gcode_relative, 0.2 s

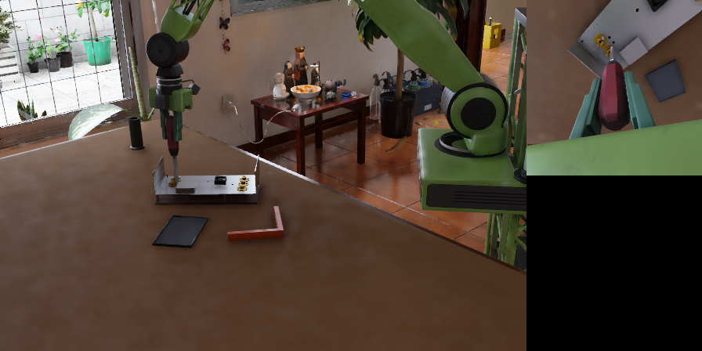R 826 65 162, 3 8 -100, -94 33 0, 28. Base. Camera 256 1571 725, 20 -90 -39, -98 -19 -4

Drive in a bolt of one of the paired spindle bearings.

G91 G1 X0.1 Y0.0 Z-0.4 A0.0 B0.0 C0.0 S0.0
